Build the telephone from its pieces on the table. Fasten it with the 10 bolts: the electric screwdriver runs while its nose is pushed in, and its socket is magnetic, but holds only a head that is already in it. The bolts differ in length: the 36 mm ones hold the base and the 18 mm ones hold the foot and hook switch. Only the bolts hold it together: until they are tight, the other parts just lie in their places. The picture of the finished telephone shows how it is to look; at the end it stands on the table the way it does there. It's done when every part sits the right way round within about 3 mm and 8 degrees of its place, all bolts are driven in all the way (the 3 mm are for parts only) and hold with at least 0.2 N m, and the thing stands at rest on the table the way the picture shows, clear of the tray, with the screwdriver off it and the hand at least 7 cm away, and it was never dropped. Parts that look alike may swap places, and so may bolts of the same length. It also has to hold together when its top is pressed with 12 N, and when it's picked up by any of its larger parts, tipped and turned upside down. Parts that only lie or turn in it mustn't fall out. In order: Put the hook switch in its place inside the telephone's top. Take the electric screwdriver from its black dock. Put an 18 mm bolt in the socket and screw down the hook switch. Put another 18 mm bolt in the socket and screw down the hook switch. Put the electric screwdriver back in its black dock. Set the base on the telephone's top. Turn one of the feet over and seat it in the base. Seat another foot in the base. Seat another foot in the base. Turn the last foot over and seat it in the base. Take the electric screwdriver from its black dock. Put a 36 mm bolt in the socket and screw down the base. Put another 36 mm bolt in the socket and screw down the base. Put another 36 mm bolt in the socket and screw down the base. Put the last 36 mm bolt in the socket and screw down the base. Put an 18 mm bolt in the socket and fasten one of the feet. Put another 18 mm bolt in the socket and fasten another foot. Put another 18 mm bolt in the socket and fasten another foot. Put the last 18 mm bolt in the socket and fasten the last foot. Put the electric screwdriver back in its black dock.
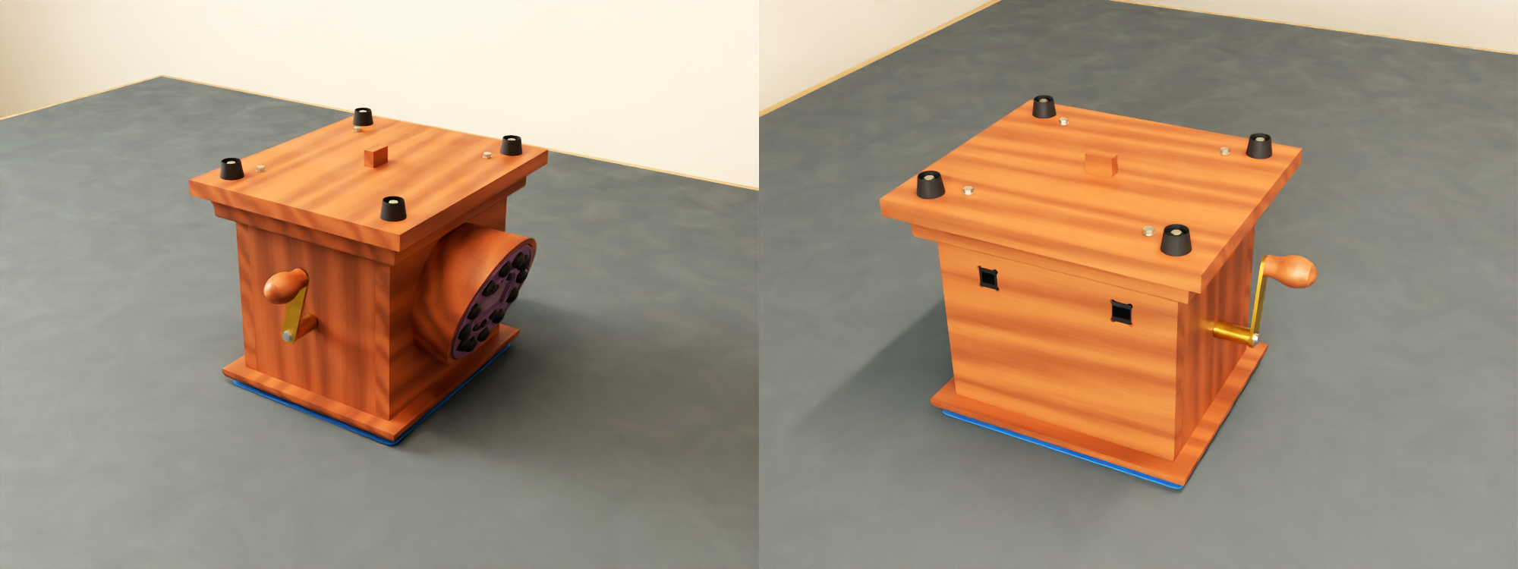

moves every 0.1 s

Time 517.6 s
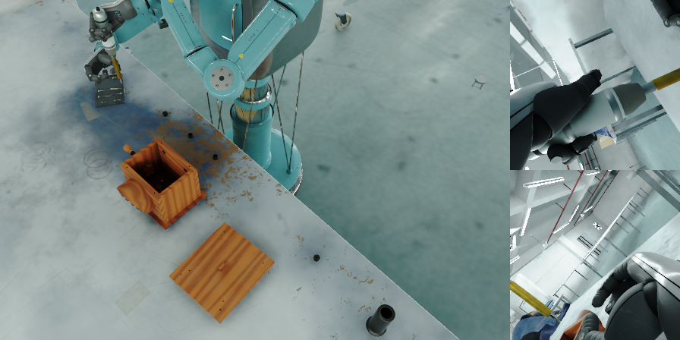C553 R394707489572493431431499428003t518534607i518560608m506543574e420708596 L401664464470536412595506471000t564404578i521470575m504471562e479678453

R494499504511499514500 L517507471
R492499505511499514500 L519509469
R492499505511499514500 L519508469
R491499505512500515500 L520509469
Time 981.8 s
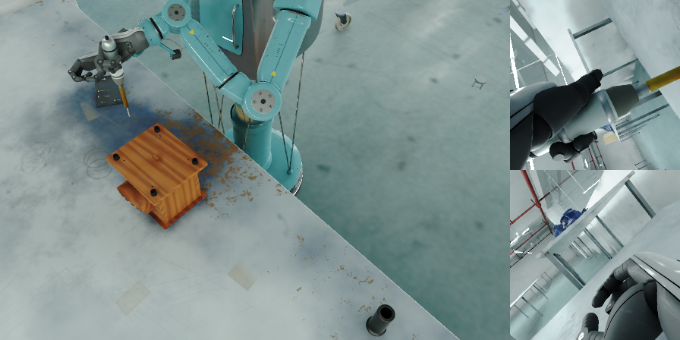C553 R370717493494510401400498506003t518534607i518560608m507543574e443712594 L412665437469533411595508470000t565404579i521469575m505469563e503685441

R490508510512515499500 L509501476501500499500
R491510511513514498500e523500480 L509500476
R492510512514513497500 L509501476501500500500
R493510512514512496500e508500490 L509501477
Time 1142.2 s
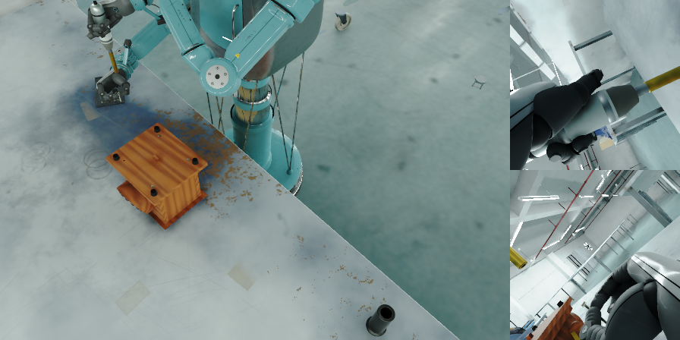C553 R400719480562492422421493439000t518541606i519554607m507544567e431711588 L398663470470536412595505470000t566405579i521470574m505470561e476681459

R509496499497490488500
R507497500498493491500
R505498500498495494500
R503499500499498496500
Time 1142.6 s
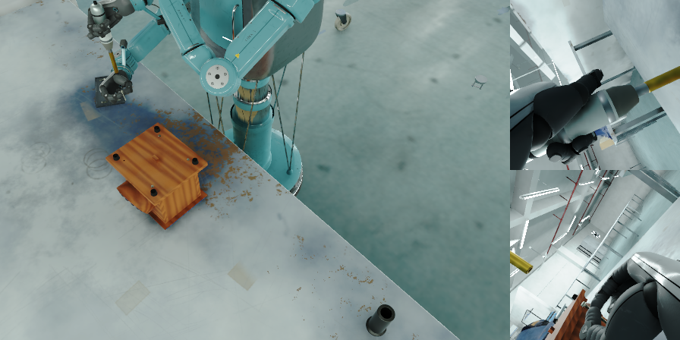C553 R403718480567482428427500431000t518541606i519554607m507544567e429711587 L398663470470536412595505470000t566405579i521470574m505470561e476681459

Ri500499500
R500500500500500500500
hold
hold
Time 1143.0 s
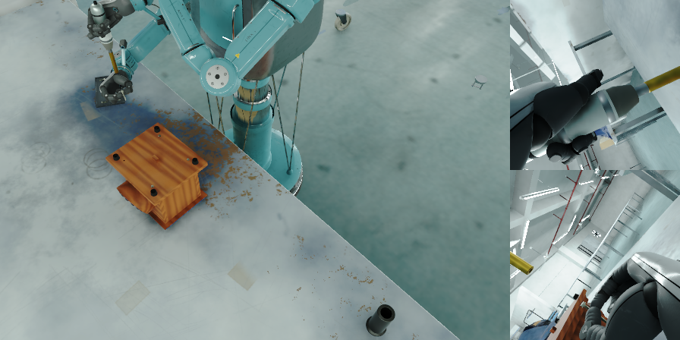C553 R403718480567481428427501431000t518541606i519553607m507544567e429711587 L398663470470536412595505470000t566405579i521470574m505470561e476681459

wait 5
Rt499501499
hold
hold
hold
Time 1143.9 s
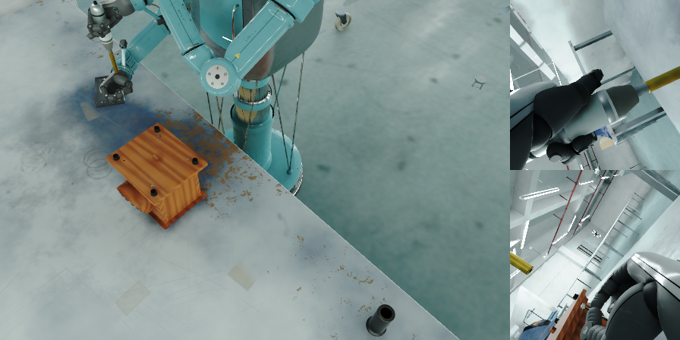C553 R403718480567481428427501431000t517541605i519554607m507544567e429711587 L398663470470536412595505470000t566405579i521470574m505470561e476681459

hold
hold
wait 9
Rt501501500
hold
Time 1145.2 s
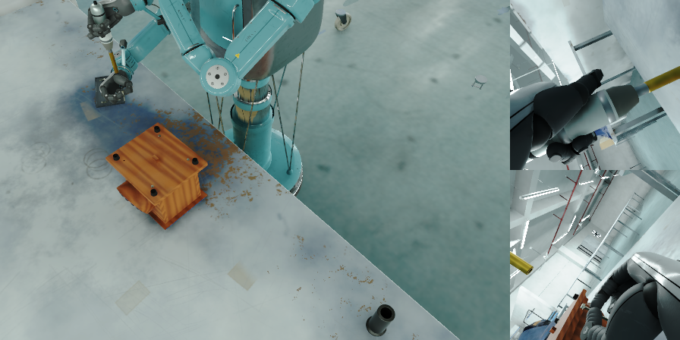C553 R403718480567481428427501431000t517541605i519554607m507544567e429711587 L398663470470536412595505470000t566405579i521470574m505470561e476681459

hold
hold
Ri500498499
hold
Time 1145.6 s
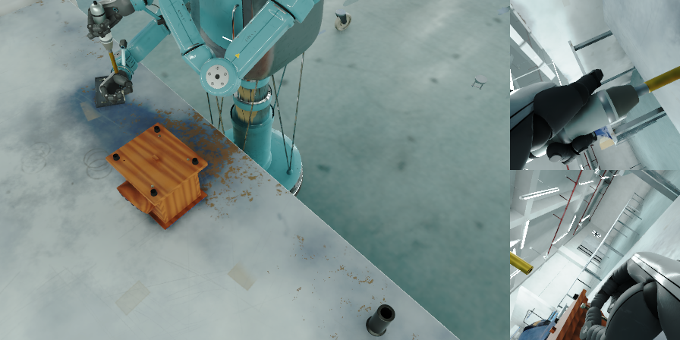C553 R403718480567481428427501431000t518541606i519554607m507544567e429711587 L398663470470536412595505470000t566405579i521470574m505470561e476681459

hold
hold
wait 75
R500497500500498500500
R500493501500495500500
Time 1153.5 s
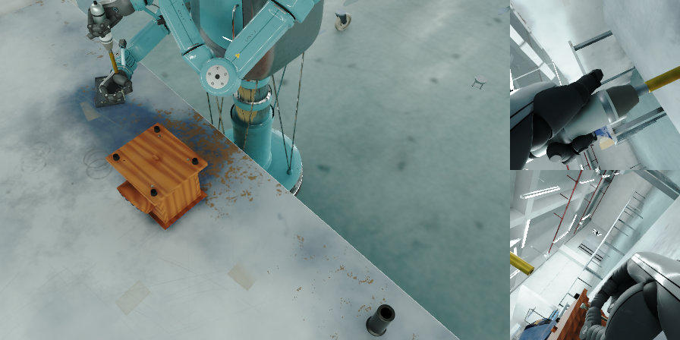C553 R403717480569481430428501430000t518541606i519553607m507544567e429711587 L398663470470536412595505470000t566405579i521470574m505470561e476681459

R499486502499491499500
R498481502499488499500
R498478502499487500500
R498478502499488500500
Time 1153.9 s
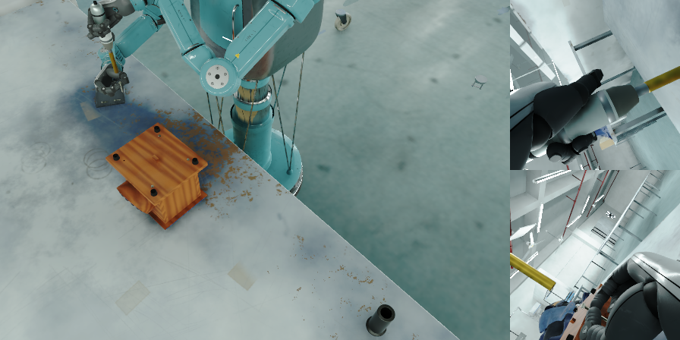C553 R403709481579480442441500419000t518541606i519553607m507544567e421709587 L398663470470536412595505470000t566405579i521470574m505470561e476681459

R499480502500491500500
R499485501500494500500
R500490501
R500494500
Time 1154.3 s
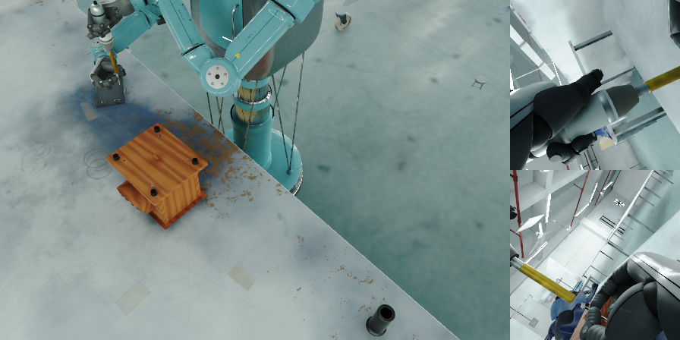C553 R403703482583480448447500415000t518541606i519553607m507544567e415707586 L398663470470536412595505470000t566405579i521470574m505470561e476681459

R500497500
R500498500
hold
hold
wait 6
